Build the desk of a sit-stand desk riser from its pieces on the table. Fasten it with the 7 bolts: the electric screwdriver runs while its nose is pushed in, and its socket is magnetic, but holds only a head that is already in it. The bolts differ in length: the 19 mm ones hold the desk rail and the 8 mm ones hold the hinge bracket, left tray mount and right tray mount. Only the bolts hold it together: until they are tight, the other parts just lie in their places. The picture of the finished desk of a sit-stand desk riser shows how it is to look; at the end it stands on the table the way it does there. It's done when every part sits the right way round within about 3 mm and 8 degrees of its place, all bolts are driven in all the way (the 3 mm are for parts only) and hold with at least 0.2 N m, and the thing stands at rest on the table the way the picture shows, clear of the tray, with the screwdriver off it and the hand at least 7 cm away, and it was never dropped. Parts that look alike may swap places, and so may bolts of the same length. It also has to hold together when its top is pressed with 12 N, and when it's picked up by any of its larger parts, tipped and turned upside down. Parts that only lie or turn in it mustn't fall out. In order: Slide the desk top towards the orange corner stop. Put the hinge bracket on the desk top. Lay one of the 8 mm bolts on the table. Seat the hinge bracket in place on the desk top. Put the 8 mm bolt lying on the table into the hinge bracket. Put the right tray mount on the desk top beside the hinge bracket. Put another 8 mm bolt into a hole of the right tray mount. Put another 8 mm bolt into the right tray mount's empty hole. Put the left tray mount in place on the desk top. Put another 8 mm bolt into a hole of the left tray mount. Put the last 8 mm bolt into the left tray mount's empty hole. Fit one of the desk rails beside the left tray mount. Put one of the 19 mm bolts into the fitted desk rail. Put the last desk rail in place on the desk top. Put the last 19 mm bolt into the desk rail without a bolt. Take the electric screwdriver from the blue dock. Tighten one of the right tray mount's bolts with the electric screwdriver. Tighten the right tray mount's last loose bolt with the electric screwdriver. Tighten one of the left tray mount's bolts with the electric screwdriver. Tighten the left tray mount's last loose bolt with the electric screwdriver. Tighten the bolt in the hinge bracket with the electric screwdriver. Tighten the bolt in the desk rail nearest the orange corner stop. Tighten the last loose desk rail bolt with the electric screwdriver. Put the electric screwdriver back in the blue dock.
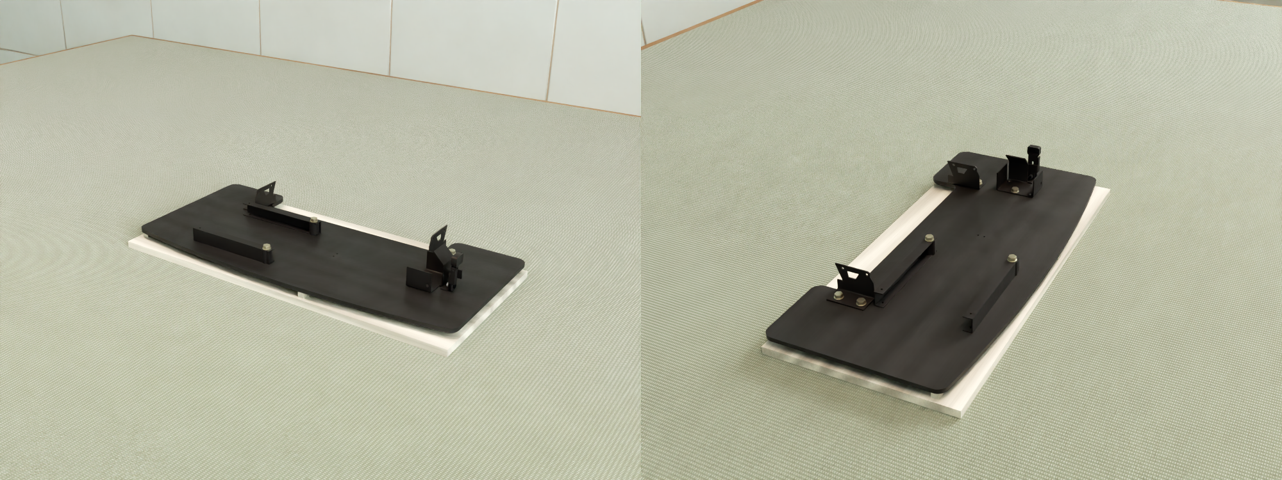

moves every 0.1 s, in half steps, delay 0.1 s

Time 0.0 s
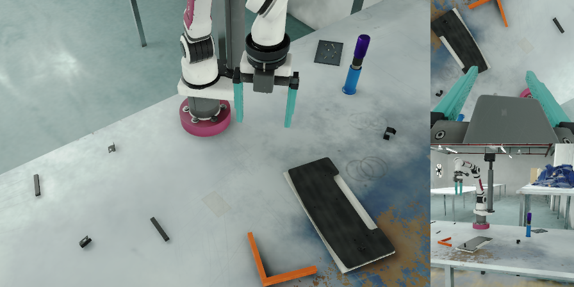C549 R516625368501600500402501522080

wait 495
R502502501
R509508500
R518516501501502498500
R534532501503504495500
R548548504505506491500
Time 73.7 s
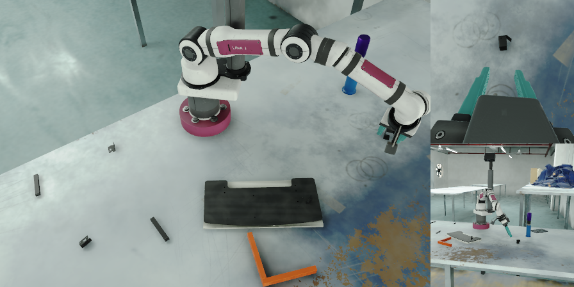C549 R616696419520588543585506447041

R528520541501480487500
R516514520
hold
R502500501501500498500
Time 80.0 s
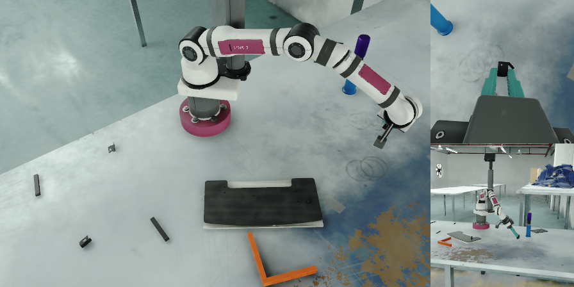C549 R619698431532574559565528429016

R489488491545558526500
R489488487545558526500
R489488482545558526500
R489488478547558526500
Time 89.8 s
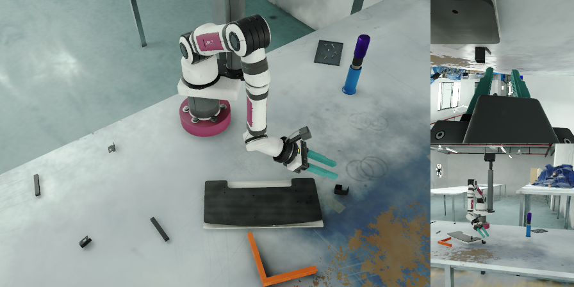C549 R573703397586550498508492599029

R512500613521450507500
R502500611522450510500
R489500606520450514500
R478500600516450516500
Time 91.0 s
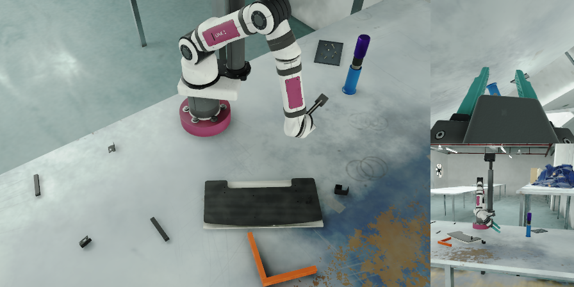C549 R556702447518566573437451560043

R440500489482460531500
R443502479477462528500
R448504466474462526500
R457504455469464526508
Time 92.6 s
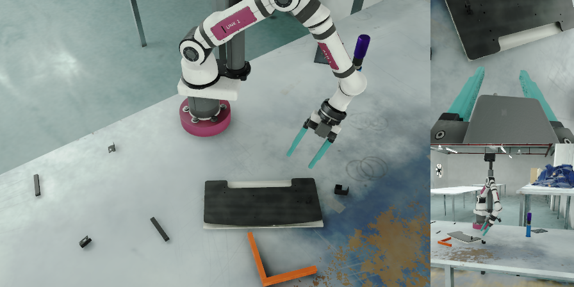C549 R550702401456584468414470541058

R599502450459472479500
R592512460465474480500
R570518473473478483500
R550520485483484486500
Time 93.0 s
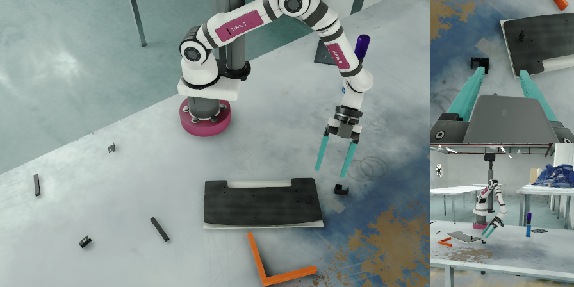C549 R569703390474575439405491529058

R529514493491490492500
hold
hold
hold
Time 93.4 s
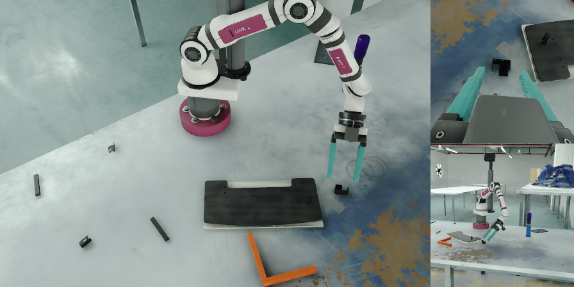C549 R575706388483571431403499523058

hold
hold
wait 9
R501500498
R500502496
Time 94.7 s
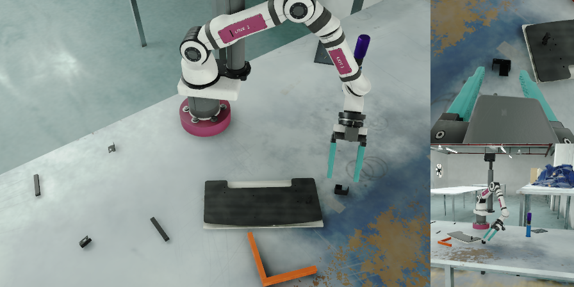C549 R576706388484571431403499522058

R500508491500500500493
R498512487
R497516485500500500493
R497520485501500498493
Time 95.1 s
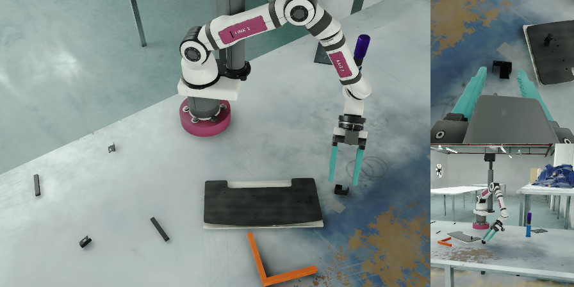C549 R575708386483571431403499522046

R497518485
R498514487498500499500
R498510492
R498506495
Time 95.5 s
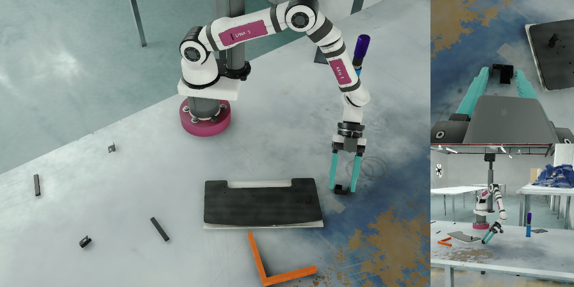C549 R575711383484571431403500523044

R499504497
hold
hold
R500500500500500500493
hold
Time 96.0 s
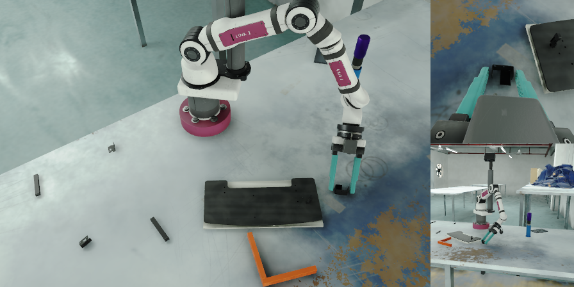C549 R575712383484570431403500522044

hold
R500500500500500500493
hold
R500500500500500500493
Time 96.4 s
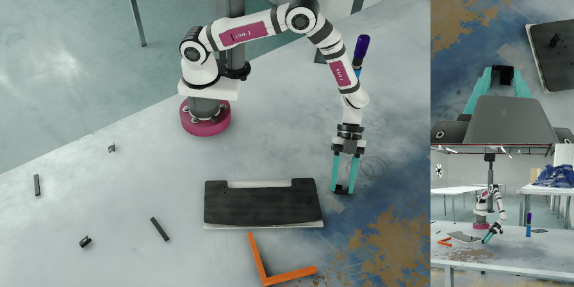C549 R575712383484570431403500522033

hold
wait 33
R500492500
R498480499
R498466499
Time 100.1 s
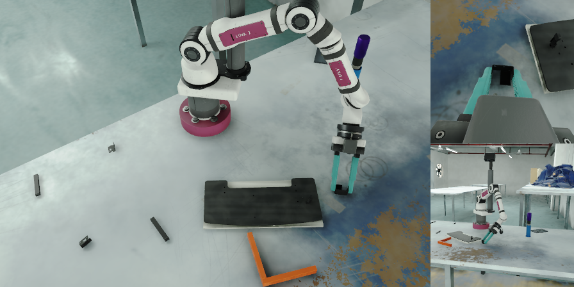C549 R575711383484570431403500522033

R497456501
R488458500503504502500
R474474501510510503500
R451486505516516504500
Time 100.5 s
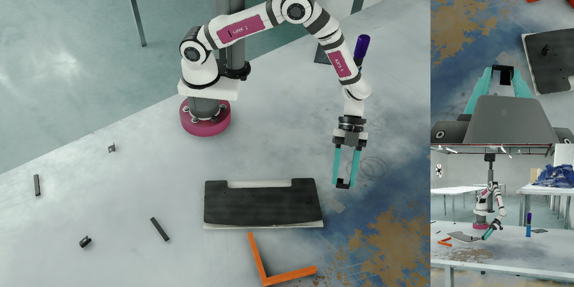C549 R574703383484571432403500523033

R430488511523522504500
R416486519530528503500
R412486526535530503500
R417486534537532500500
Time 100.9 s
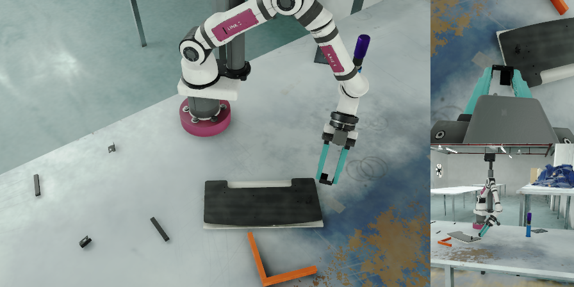C549 R558700386472582450408492538033

R425488540539532497500
R433490550543532492500
R443494557546532487500
R458496562548534484500
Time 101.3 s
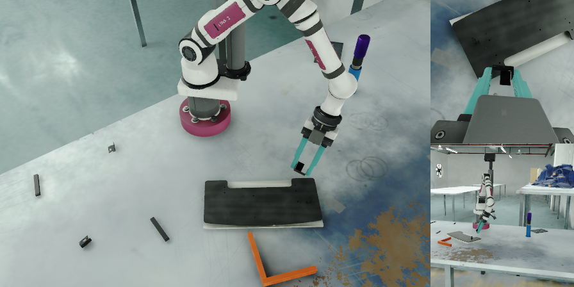C549 R544698395469593481417483554033

R475498561548536479500
R492498555546538471500
R508496543543540464500
R524494527534540460500
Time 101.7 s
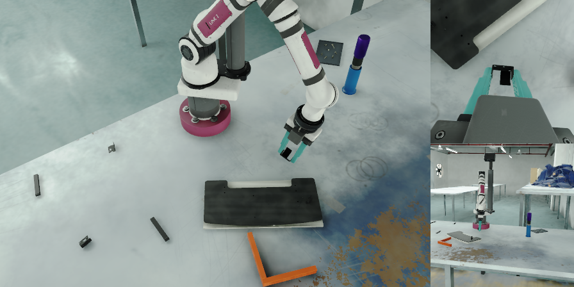C549 R539697407487597518429478567033

R534494510529542457500
R536496488521542454500
R538496469514544455500
R534498452506544457500
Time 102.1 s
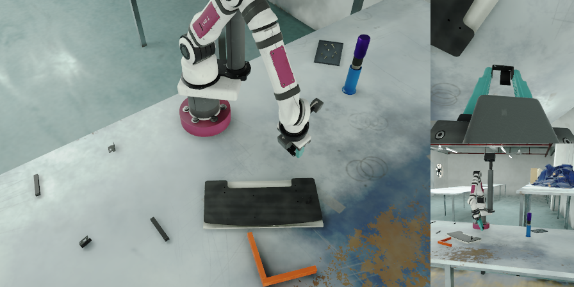C549 R546696407524591535445483582033

R524502438501546462500
R512506426498546467500
R503508417496546470500
R494510412493544475500
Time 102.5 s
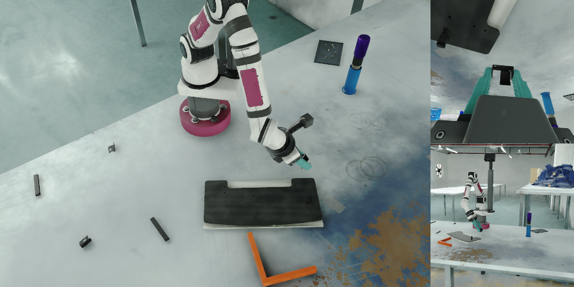C549 R550697397553581525467492594033

R484512411492542482500
R479514424492536486500
R480518443493526492500
R486526467495516497500
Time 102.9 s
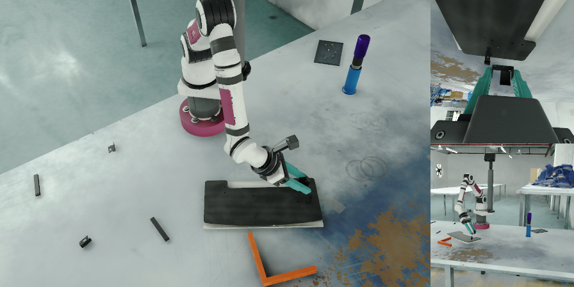C549 R548699380569573505494499600033

R493536487498508499500
R498534499
R500526500
R500516500
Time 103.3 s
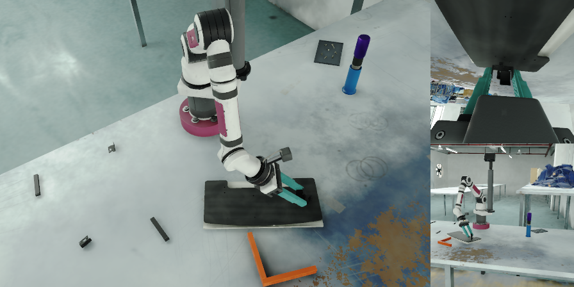C549 R546705375570571498501501600033

hold
hold
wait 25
R500502500
R502504501
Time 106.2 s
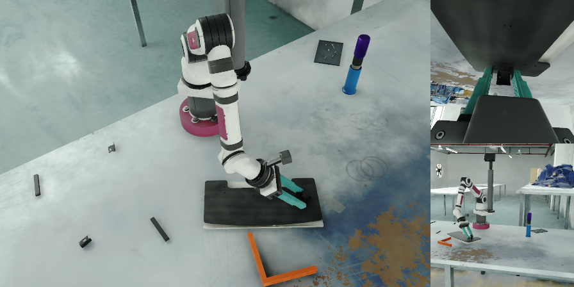C549 R546707375570571498501501600033

R503504499501500498500
hold
hold
R500500500
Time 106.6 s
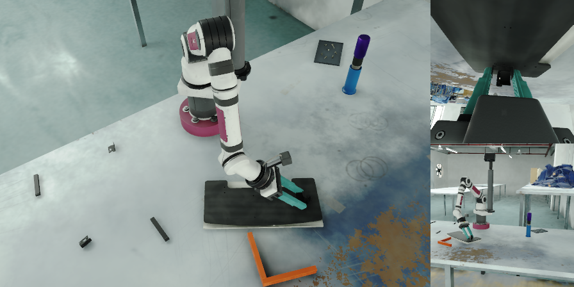C549 R547708375571571499501501600033

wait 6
R500504500
R500508500
hold
hold
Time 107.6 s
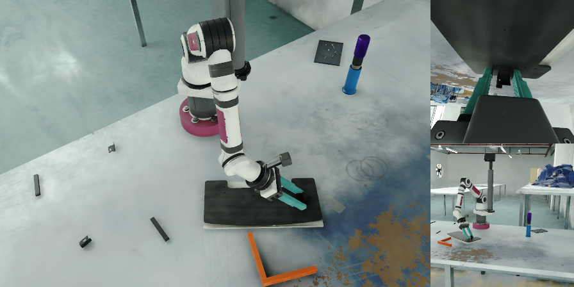C549 R547709375571571499501500600033

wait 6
R500500500500500500514
R500500500500500500510
hold
hold
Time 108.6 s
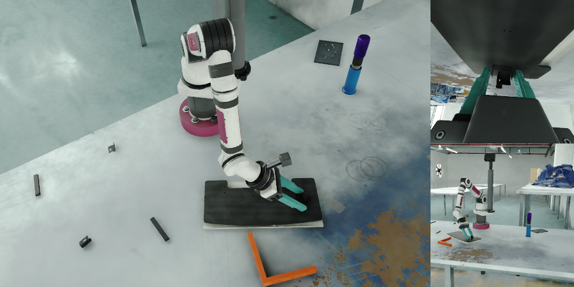C549 R547709375571571499501500600045

hold
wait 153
R497496501
R492488502
R491478508499494502500
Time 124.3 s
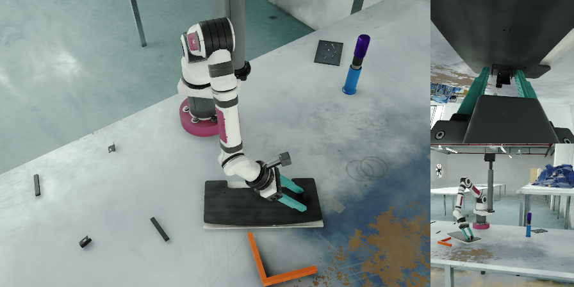C549 R546708376571571499501501600043

R495466518496484503500
R510464535493472501494
R536470555489458499500
R558480572487446499500
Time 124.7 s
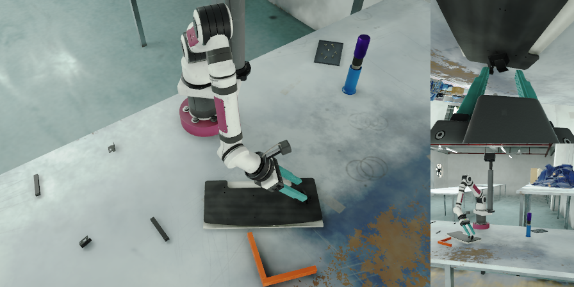C549 R547702381570571506487505599037

R567486581484438500500
R564488586484434500500
R556488589485434498500
R549490587486434497494
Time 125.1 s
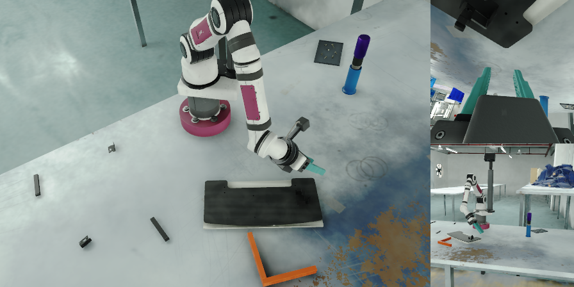C549 R561699399560574529442516580037

R544490589486434497500
R537490590486434497500
R531492588486436497500
R525492585486436497493
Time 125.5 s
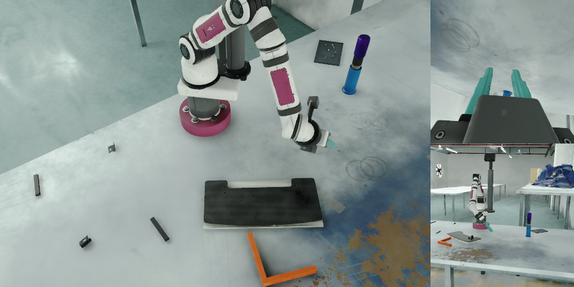C549 R568697415546577543416524548031

R519492584486436497500
R513492583486436497500
R510492579486436497500
R507492577486436497494
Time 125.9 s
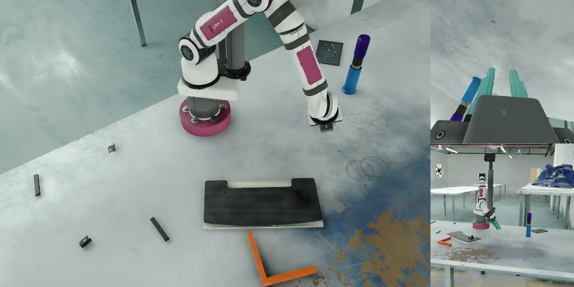C549 R572695434523583551404528497024

R504494574488436498500
R500494569488438498500
R498492565487438495500
R498492561487438495500
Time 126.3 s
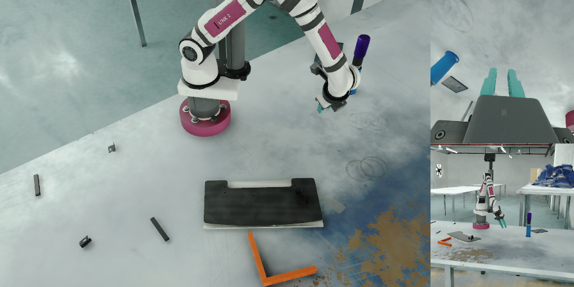C549 R573694448502588548416528453018

R497492558486438497500
R498492556486438497494
R497494554487440495500
R498494556487440495500
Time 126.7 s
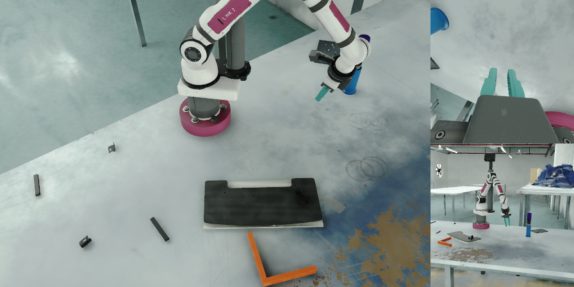C549 R573692459487592537442523422012

R498496565489440496500
R499496575489440496500
R500500582489440496500
R497502588489438496500
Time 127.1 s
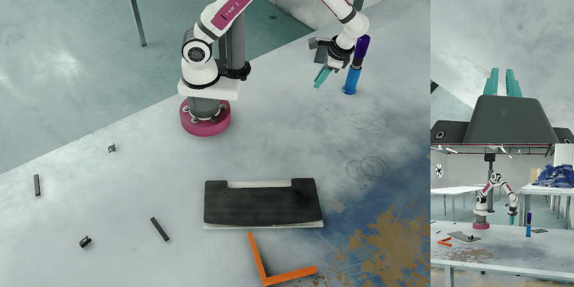C549 R573691473478596519482516403012

R491502594491438495500
R490500595492440493500
R492500596492442493500
R500504594493448492500
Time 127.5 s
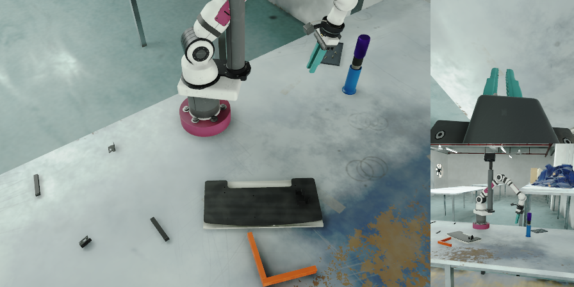C549 R571691493477597501527507404012

R513510590496458491500
R533516585501470489500
R553524578505482487500
R565528571508490486500
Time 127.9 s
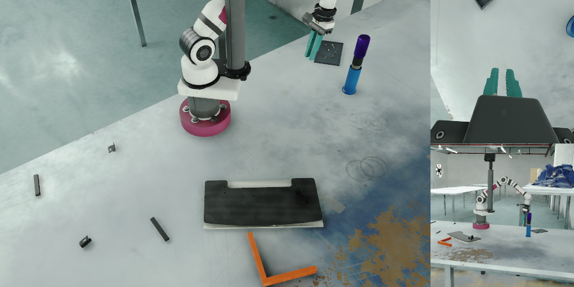C549 R577694513486599492554501416012

R572530568511492485500
R568530566512494484500
R561530562511496485500
R550534554510496487500
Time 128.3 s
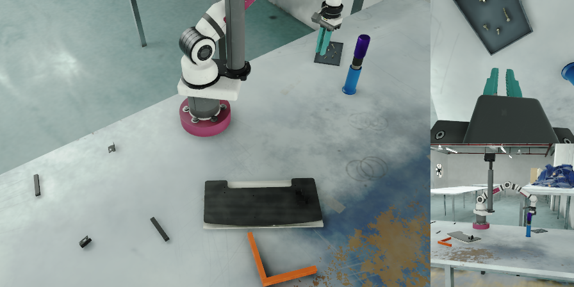C549 R589700525494600496558500419012

R536542541509498489500
R524542527
R511534513505500496500
R505522503
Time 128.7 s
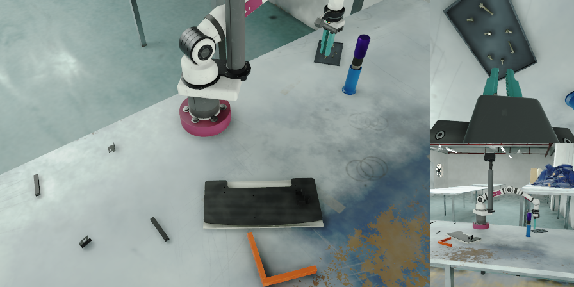C549 R595707533499600500560500420012

hold
hold
hold
R500500500
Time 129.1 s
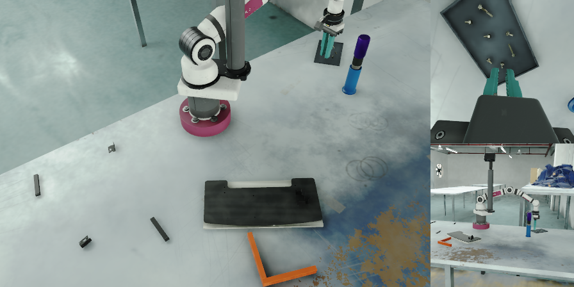C549 R596709533500600501560501420012

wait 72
R502500501500498500500
R503504504500490500500
R504508505500484500500
R504508505500486500500
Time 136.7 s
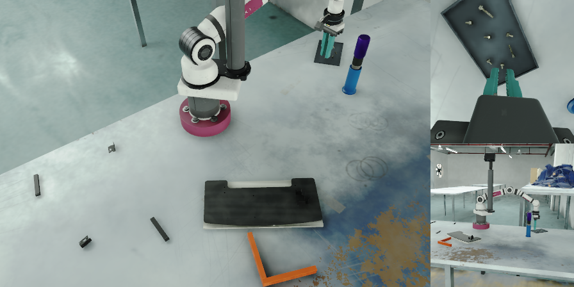C549 R596710533500600501562501421012

R505508503
R505508503
R505508503
R501506503
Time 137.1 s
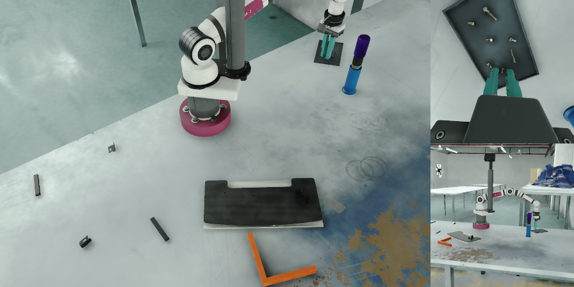C549 R597711534500600501567501425012

R501504503
R502502501
R504504500
R502504501
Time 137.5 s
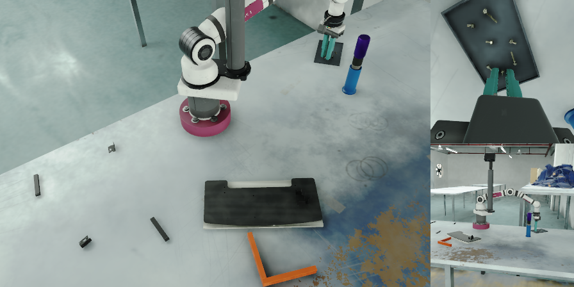C549 R597712535500600501567501425012

hold
R499502502
R502502501
R502504501
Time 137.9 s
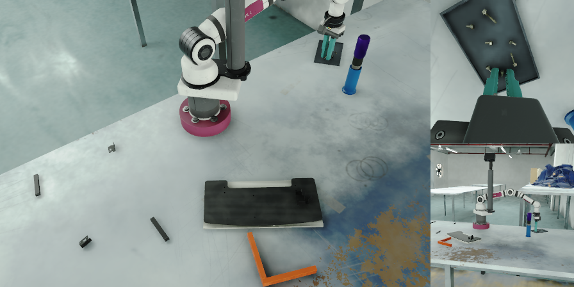C549 R598713535500600501567501425012

hold
R502504501
hold
R500500500
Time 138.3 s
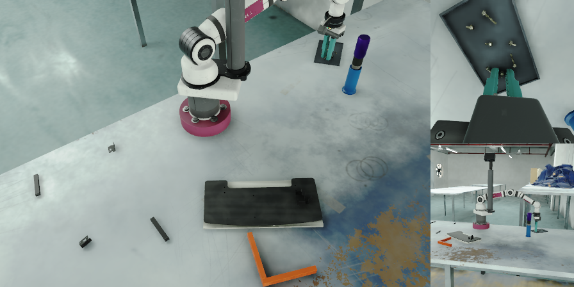C549 R598713535500600501567501425012

hold
hold
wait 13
R500500500500500500488
hold
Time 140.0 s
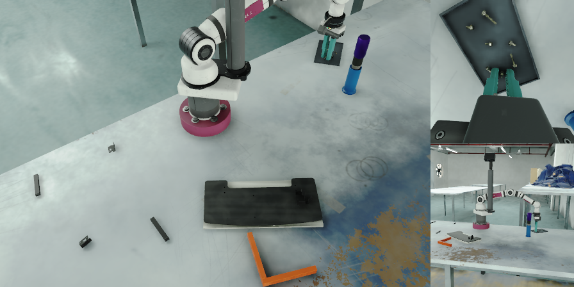C549 R598713535500600501567501425012

hold
hold
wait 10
R500498500500502500500
R502488501500504500500
